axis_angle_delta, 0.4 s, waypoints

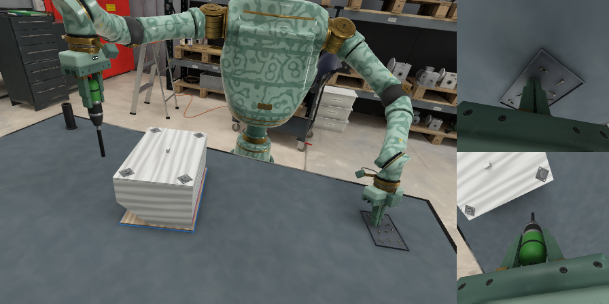R 515 -491 326, 0 0 -100, 98 -20 0, 35. L 520 362 17, 20 6 -98, -31 95 0, 2. Base. Camera 1129 -148 574, -86 2 -51, -4 99 10

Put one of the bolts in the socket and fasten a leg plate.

right position: 0.0 0.0 0.1; rotation: 0.39 0.89 -0.24 0.3; gripper: 2.5
left position: 0.0 -0.4 2.7; rotation: -0.56 -0.81 0.15 0.1; gripper: 0.0
